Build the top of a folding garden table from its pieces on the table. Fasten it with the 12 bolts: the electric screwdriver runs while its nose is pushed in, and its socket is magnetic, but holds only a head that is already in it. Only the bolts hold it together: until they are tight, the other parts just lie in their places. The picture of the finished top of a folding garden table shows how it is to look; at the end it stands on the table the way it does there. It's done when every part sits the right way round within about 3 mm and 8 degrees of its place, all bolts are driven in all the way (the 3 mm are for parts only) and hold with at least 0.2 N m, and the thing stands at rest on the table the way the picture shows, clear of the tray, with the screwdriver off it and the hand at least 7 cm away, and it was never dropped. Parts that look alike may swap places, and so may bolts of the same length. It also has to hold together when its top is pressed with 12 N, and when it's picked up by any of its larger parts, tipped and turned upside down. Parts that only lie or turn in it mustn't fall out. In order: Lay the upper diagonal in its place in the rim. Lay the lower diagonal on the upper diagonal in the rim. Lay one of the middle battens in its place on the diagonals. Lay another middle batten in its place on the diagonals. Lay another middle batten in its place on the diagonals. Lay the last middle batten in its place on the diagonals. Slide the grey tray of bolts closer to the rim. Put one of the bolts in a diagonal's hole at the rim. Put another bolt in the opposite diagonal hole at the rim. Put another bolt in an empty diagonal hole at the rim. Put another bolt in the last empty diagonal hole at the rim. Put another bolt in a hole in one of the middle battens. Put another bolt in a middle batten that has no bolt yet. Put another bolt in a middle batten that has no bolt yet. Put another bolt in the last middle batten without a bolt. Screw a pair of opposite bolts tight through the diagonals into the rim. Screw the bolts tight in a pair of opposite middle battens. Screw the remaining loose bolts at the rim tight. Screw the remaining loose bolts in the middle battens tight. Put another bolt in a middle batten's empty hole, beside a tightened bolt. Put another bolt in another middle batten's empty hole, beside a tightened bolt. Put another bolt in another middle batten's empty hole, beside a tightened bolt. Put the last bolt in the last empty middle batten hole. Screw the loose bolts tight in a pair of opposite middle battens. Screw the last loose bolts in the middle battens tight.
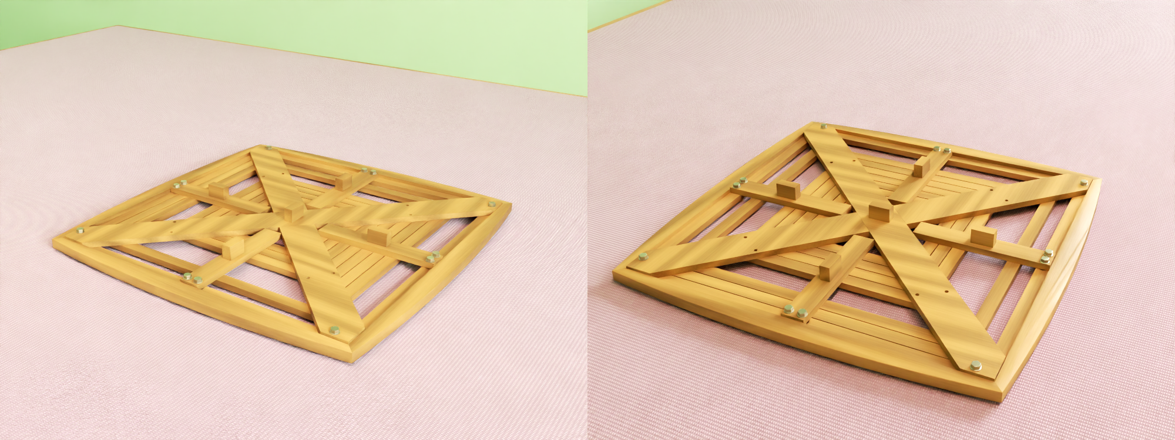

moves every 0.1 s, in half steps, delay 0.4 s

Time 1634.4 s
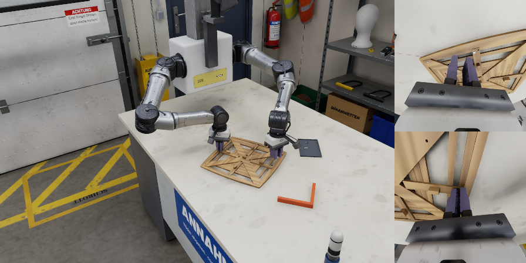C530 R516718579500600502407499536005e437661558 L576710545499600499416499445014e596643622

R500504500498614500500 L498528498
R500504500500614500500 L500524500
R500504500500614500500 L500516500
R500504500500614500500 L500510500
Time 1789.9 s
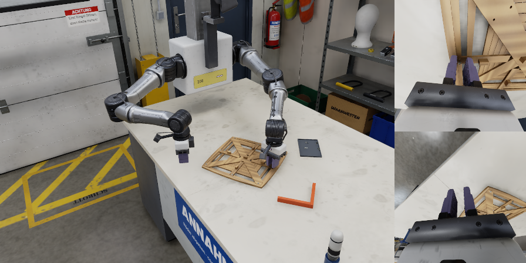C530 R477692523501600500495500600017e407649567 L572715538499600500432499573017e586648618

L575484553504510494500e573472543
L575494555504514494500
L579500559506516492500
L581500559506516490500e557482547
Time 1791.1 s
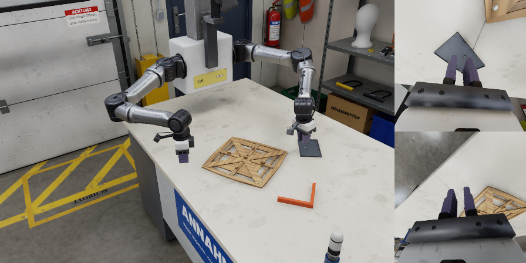C530 R477693523501600500495500600017e407649567 L614706568513599505451502587017e624635643

L553500537504510494500
L532498524502508496500
L516500510
hold
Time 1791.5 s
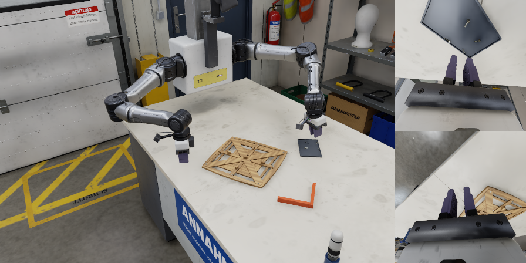C530 R477693523501600500495500600017e407649567 L634706582520598508464500593017e634632657

hold
hold
hold
hold
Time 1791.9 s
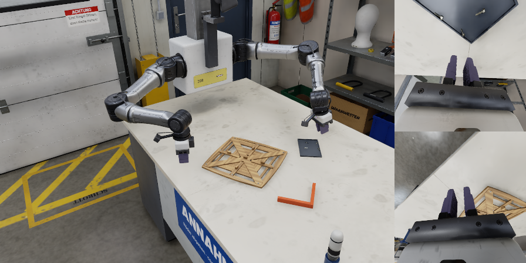C530 R477693523501600500495500600017e407649567 L640706586523597508469499595017e636632660

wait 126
R500500500500500500496
R510500508 L500506502500494500500
R522498520 L500514504500486500483
R541496535500500500506 L498526506502476500500
R559492549 L498536508502470500500
R571492559 L498542508500470500500e492518486
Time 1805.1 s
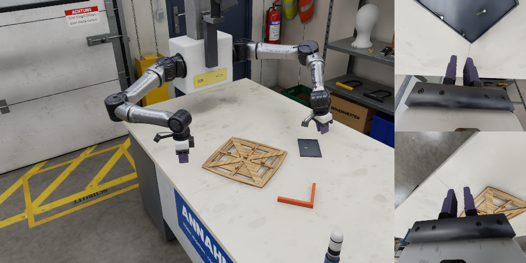C530 R477693523501600500495500600017e407649567 L640706586523597508469499595017e636632660

R575494565e546510481 L500540506500476498500
R575494567 L500528502500486498500e496518492
R575492565e556500481 L498518498
R575496565 L496518500
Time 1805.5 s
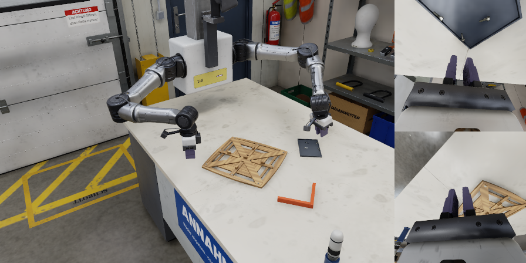C530 R488691532501600500495500600013e413651564 L640713587521597514451498587011e635636657

R577492567 L496504496
R575496567 L494506496
R575492567 L490500494
R575492565 L486500490
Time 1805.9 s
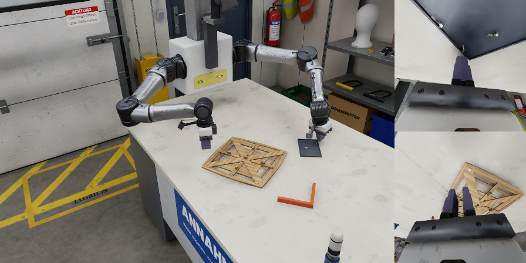C530 R502690545501600500495500600013e422652560 L640719588520597516443499582000e634639656

R575492561 L482500488
R573492561 L482500488
R571494561 L482500488
R555494549 L484500488
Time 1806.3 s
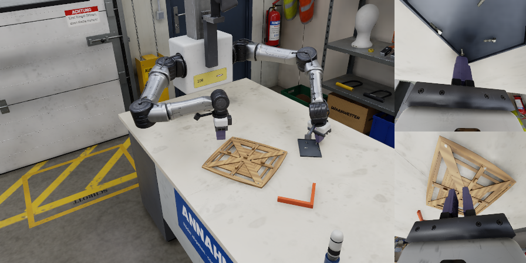C530 R519689559501600500495500600013e437654557 L638719587521597515443499582000e633639655

R536496531 L484500488
R518498516 L482500486
L482498486
L488494490
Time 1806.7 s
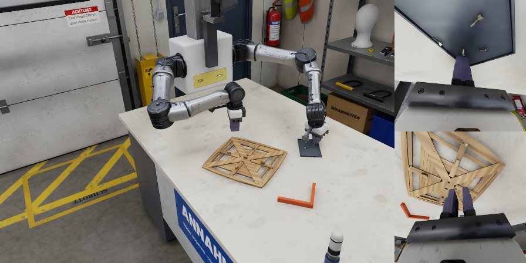C530 R537687574501600500495500600013e459655556 L634719584521597515443499582000e631640651

L494490492500502502500
L508486488500506502500
L522486484500512500500
L532492480500516500500
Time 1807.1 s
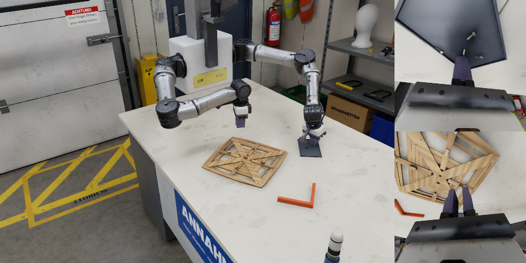C530 R541686577501600500495500600013e462655556 L631719582521597515443499582000e630640649

L536500475500518500500
L528508480500516500500
L514514488
L504514494500504498500
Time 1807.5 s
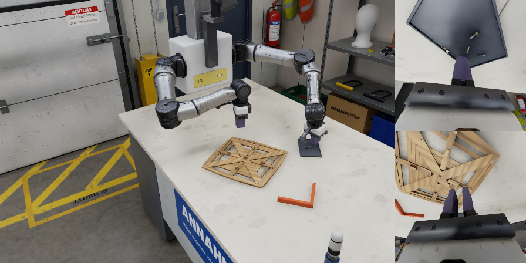C530 R541686577501600500495500600013e462655556 L633716578521597514449499586000e628640648

L500510498
L494506498
L490502496
L486500492
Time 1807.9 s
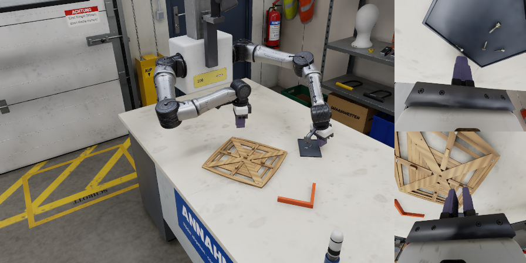C530 R541686577501600500495500600013e462655556 L638718575521597512456498590000e627642646

L484500492
L482502492
L480502490
L480500490
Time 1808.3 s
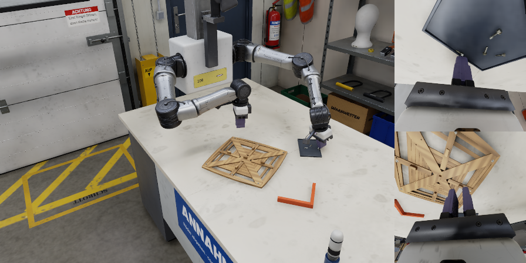C530 R541686577501600500495500600013e462655556 L637719574523597512457499590000e626643645

L482500492
L482500492
L480500490e490494488
Re500494498 L480498490
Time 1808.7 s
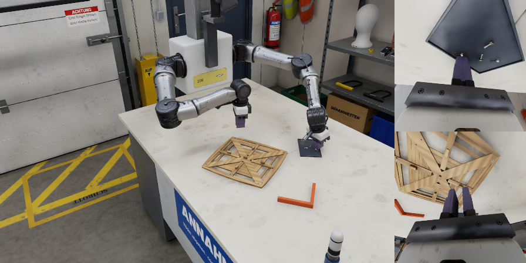C530 R541686577501600500495500600013e462655556 L633720572523597512457499590000e624643643

L484496490
L488492492
L492492496500500502522
L498484498498500502500
